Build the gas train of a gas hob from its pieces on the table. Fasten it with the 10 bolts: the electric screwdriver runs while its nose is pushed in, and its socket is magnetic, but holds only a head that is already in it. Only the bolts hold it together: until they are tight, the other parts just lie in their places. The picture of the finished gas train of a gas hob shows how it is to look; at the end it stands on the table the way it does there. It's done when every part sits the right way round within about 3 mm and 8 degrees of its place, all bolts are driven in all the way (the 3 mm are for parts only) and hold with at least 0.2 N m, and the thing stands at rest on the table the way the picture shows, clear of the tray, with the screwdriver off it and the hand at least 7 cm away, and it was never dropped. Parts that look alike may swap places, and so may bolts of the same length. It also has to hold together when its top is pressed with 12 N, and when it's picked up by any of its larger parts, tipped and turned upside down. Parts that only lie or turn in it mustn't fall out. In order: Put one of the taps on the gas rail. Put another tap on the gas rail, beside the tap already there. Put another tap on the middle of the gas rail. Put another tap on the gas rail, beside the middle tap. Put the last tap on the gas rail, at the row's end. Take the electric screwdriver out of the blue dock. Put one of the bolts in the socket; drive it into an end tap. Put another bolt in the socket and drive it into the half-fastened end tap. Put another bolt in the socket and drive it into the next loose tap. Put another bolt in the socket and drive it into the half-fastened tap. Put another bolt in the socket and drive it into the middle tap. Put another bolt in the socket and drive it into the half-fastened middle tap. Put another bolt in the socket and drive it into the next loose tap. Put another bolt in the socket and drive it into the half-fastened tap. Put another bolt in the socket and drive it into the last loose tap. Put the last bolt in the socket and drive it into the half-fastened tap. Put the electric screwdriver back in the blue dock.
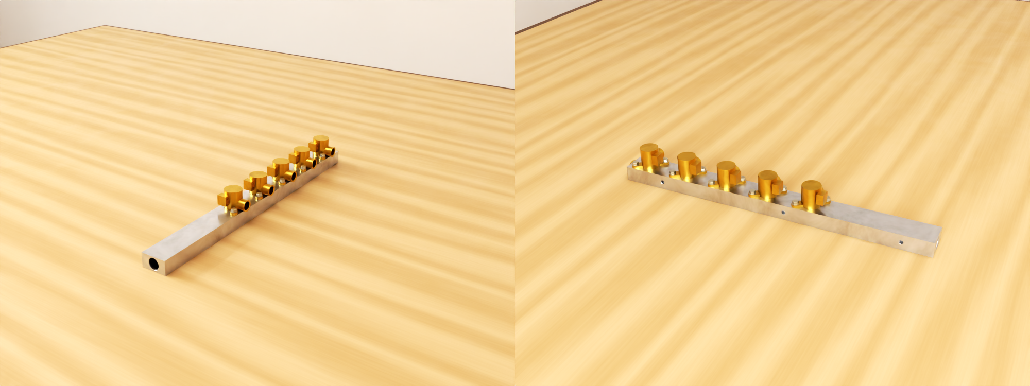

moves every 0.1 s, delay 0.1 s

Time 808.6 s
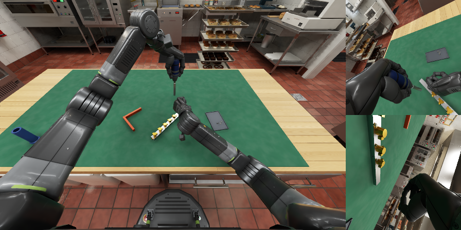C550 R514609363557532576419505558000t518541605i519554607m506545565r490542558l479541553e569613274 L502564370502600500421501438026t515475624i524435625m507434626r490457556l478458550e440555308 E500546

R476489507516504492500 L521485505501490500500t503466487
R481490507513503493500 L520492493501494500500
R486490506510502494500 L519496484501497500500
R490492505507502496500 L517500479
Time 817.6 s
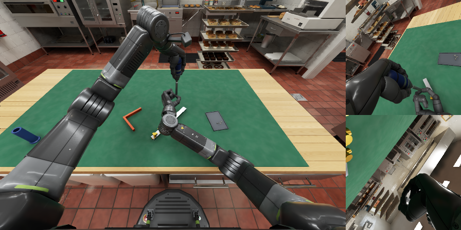C550 R504597368564502576424499565000t518540606i519553607m506545565r490542558l479541553e558611279 L503564367502600501443502418025t516475624i524435625m507434626r490457556l478458550e437560307 E500546

hold
R500498499
hold
R501501499
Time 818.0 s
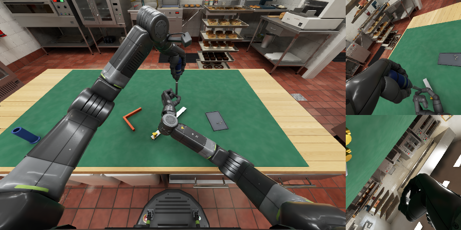C550 R504596368565502576424499565000t518540606i519553607m506545565r490542558l479541553e558611279 L503564367502600502443503418025t516475624i524435625m507434626r490457556l478458550e437560307 E500546

R501503499
R500505499
R500507499
R500508499
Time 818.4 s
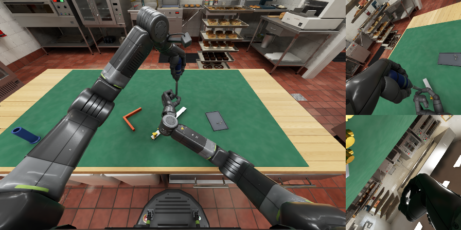C550 R504599368565502576424499565000t518541605i519552607m506545565r490542558l479541553e558612279 L502564367502600501443502418025t516475624i524435625m507434626r490457556l478458550e437560307 E500546

R501509499i500499500
R500509499
R500497499
Rt500502499
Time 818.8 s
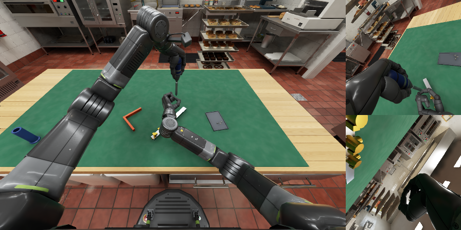C550 R505602368565502576424500565000t518541605i519552607m506545565r490542558l479541553e558612278 L502564367502600501443502418025t516475624i524435625m507434626r490457556l478458550e437560307 E500546

hold
hold
hold
hold
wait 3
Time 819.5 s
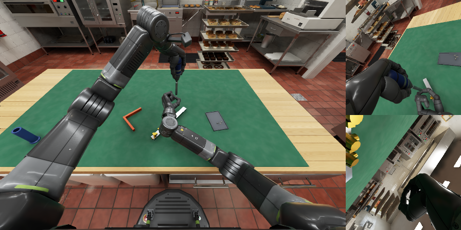C550 R504600368565502576424499565000t518541606i519552607m506545565r490542558l479541553e558612278 L502564367502600501443502418025t516475624i524435625m507434626r490457556l478458550e437560307 E500546

hold
Lt502466487
hold
hold
Lt503466487
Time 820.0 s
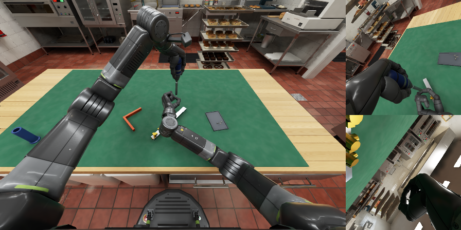C550 R504600368565502576424499565000t518541606i519552607m506545565r490542558l479541553e558612278 L502564367502600501443502418025t515475624i524435625m507434626r490457556l478458550e437560307 E500546

hold
hold
hold
hold
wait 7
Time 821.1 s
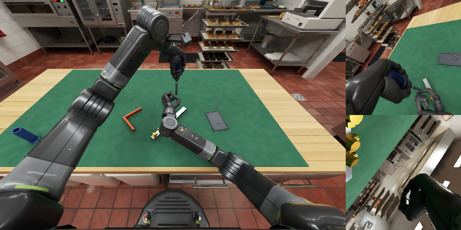C550 R504600368565502576424499565000t518541606i519552607m506545565r490542558l479541553e558612278 L502564367502600501443502418025t515475624i524435625m507434626r490457556l478458550e437560307 E500546

hold
hold
hold
hold
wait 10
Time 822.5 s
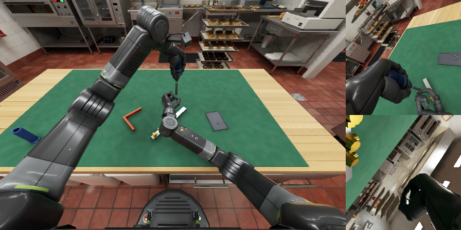C550 R504600368565502576424499565000t518541606i519552607m506545565r490542558l479541553e558612278 L502564367502600501443502418025t515475624i524435625m507434626r490457556l478458550e437560307 E500546

Lt504466487
hold
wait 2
R499499497t501505498i501496498m500499501r500500501l500500501 Lt503466487
R496499493t501510494i502491495
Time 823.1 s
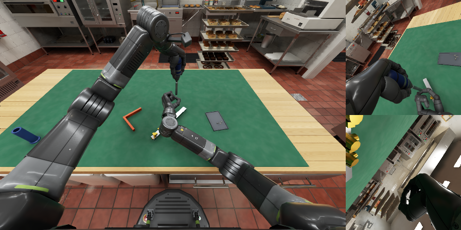C550 R504600368565502576424499565000t518541606i519552607m506545565r490542558l479541553e558612278 L502564367502600501443502418025t516475624i524435625m507434626r490457556l478458550e437560307 E500546

R494500488t502516489i503486490m500500499r500500499l500500499
R496501483498500502500t502517488i503485489r500501498l500501498
R502501479495500504500t503517488m500501498
R512501475492500506500t503517488m500501498r500501498
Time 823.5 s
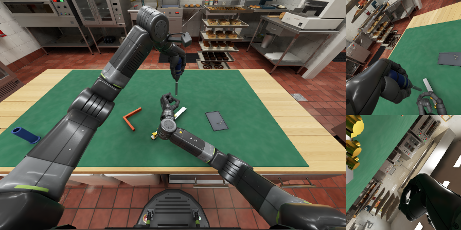C550 R503601363564505576423499564000t518542606i520551607m506544565r490542558l478541552e558614275 L502564367502600501443502418025t516475624i524435625m507434626r490457556l478458550e437560307 E500546

R523501473490500509500l500500499 L500499498
R536502475487501511500 L498502494
R545502479486501512500e535504485 L495506490500499500500
R549503481485500512500 L490511485
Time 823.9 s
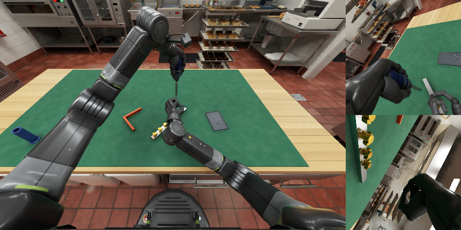C549 R515604358562522575423499564000t518542606i520551607m506545563r490543556l478541551e568619274 L506567370502600501443502418025t516475624i524435625m507434626r490457556l478458550e440563310 E500546

R550503481484500513500 L486516480500498500500e475514494
R548502481484501513500 L483521475500498500500e467515491
R544501482484501513500 L480524472500498500500
R536501484483501514500 L479526469500498500500
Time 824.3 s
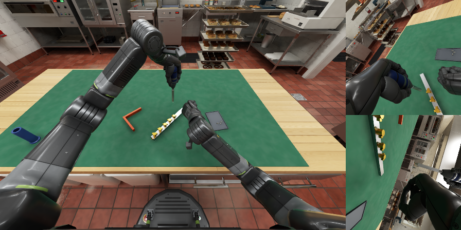C550 R533605346556551566424500564000t518542606i520551607m506545563r490543556l478541551e583616262 L496573357502600502445503416025t516475624i524435625m507434626r490457556l478458550e423569303 E500546

R524501487481501516500 L478526469500498500500
R510501493479500518500 L479526469499498500500
R496501499477500519500 L480527471499498500500
R484501504476500520500 L481526472499498500500
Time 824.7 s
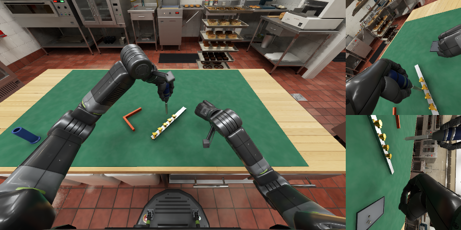C550 R541607342543574551424500565000t518542606i520551607m506545563r490543556l478541551e587615262 L489583347502600502448503415025t516475624i524435625m507434626r490457556l478458550e414577298 E500546

R476500507474500521500 L482526474500498500500
R473500508474500522500 L485524478500498500500
R473500509474500522500 L490522483
R473502509474500522500e480489523 L495518489
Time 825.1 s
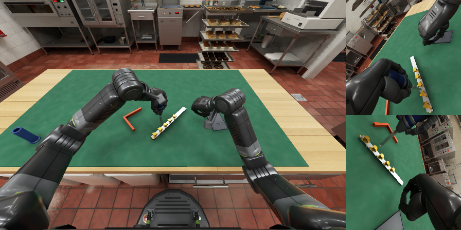C550 R532609343519596521423501564000t518542606i520551607m506545563r490543556l478541551e577612273 L482594337502600502450503413025t516475624i524435625m507434626r490457556l478458550e405585289 E500546

R473502509475500521500e489486521 L498513494
R474503509475501521500e495485519 L499509497
R474503508475501522500e497485517 L499504498
R475504508474500522500e500484516 L500501498
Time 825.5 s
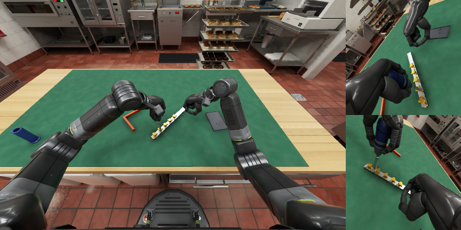C549 R522613350486597480423502564000t518542606i520551607m506545563r490543556l478541551e575607287 L484603338502600502451503413025t516475624i524435625m507434626r490457556l478458550e407591288 E500546

R475505508474500522500e496485515
R476506508475501522500e494486514
R475506507476501522500e490487513
R475506507475501522500
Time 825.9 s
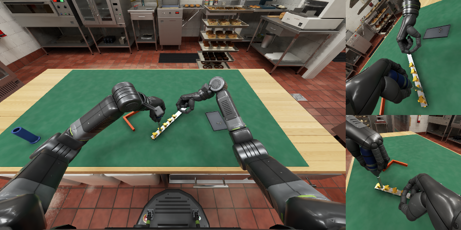C550 R508612347462579452423502563000t518542606i520551607m506545563r490543556l478541551e569601288 L480602334502600502450503413025t516475624i524435625m507434626r490457556l478458550e402589285 E500546

R474506504476501520500
R474506500479500518500
R476505495484500514500
R479503492489500510500
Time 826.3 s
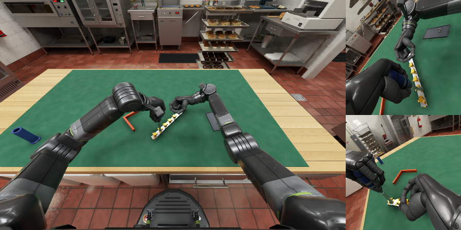C550 R496614348443542429422501563000t518542606i520551607m506545563r490543556l478541551e558597292 L480602334502600502450503413025t516475624i524435625m507434626r490457556l478458550e403589284 E500546

R484502489493501506500
R490500490
R494499491
hold
